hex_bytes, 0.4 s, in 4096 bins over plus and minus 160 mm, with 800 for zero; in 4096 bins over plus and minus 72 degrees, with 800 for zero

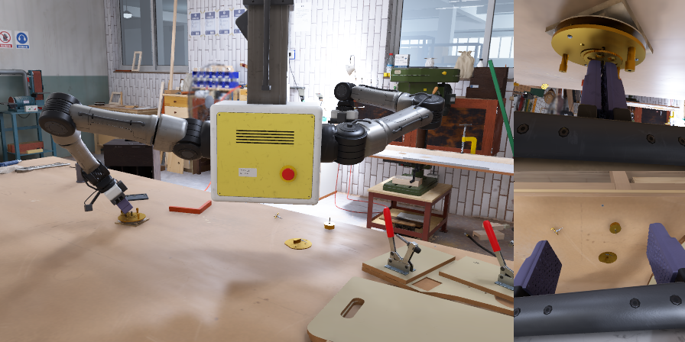R 336 249 1722, -4 100 -8, 90 0 -43, 93. L -472 501 1578, 52 82 23, -44 3 90, 3. Base. Camera 557, 0 22 98, 100 -1 0

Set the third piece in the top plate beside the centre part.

80080080080080080003381E8008187F37E47DAF0F800800800
